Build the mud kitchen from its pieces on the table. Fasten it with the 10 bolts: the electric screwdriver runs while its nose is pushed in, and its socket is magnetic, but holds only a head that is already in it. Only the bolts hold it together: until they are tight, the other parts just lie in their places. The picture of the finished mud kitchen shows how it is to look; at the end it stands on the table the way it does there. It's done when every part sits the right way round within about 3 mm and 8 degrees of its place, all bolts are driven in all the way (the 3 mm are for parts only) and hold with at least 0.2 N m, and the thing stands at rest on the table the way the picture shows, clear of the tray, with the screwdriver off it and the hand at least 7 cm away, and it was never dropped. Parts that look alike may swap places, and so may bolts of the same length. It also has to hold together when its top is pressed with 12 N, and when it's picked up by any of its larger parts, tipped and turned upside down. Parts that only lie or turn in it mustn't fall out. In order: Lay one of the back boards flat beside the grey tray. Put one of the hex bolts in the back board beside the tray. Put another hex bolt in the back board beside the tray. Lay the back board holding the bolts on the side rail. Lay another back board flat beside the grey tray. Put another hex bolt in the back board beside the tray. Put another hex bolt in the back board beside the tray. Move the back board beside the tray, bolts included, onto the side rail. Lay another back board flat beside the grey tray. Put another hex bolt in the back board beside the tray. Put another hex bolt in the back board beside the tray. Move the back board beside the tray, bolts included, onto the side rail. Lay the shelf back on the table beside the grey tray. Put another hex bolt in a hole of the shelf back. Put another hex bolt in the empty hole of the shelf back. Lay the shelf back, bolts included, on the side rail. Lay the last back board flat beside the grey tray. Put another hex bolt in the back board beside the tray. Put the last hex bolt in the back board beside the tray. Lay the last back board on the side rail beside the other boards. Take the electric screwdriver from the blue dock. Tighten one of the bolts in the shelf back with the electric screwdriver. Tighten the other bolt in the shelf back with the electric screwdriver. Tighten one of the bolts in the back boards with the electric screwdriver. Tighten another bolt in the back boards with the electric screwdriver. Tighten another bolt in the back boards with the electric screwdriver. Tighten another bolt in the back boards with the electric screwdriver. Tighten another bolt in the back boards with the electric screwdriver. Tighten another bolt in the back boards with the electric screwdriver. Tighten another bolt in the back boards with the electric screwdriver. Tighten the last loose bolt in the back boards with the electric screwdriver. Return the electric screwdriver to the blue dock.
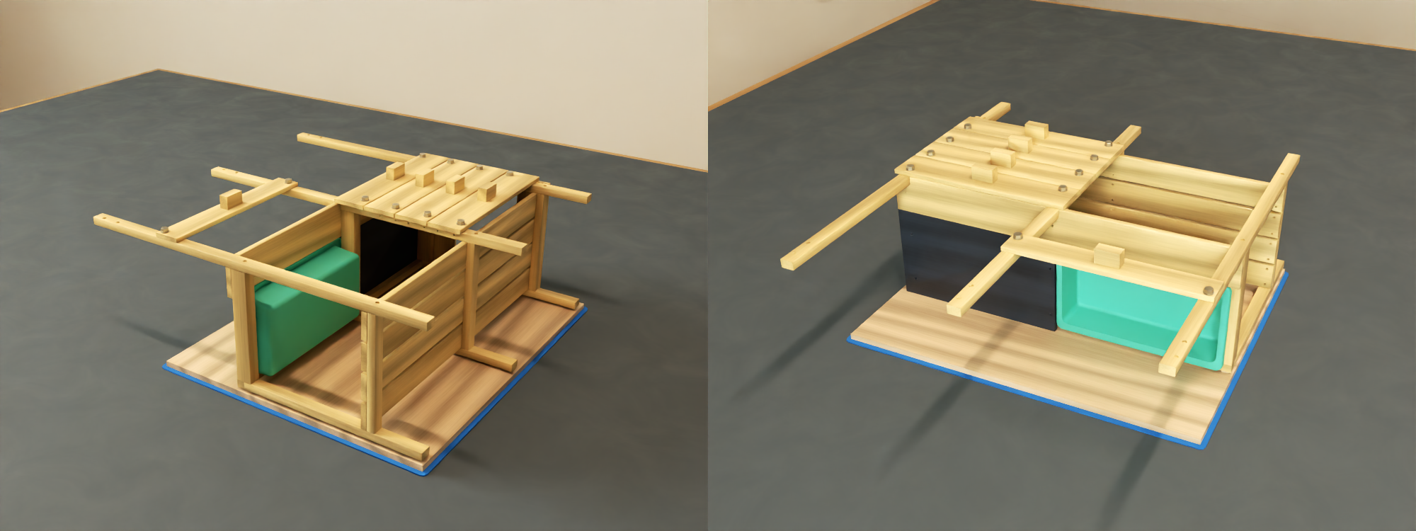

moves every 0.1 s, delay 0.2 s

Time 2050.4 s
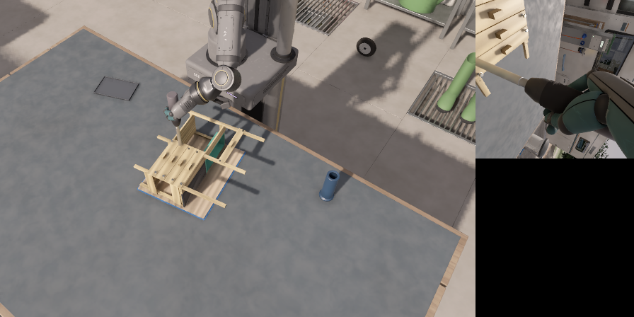C553 R454720458440562551441509420000t511541602i517545602m505529599e498640518

R500502498498500497500
R500502498
Rm500495496
hold
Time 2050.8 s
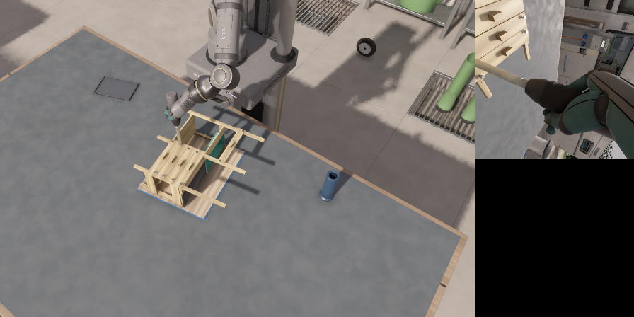C553 R453720458442564550441509420000t511541602i517545602m505529599e497639519

Rt508525485
R500502499m501496497
hold
Rt508526484
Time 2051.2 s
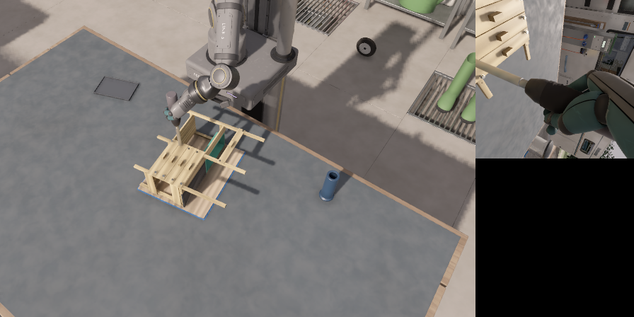C553 R453720458442564550441509420000t512541602i517545602m504529599e497640519

hold
R501502498
hold
hold
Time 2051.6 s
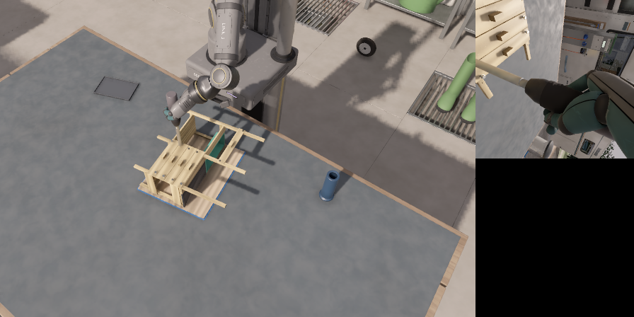C553 R453720458442564550441509420000t512541602i517545602m505529599e497640519

R500502498
hold
Rm500496497
hold
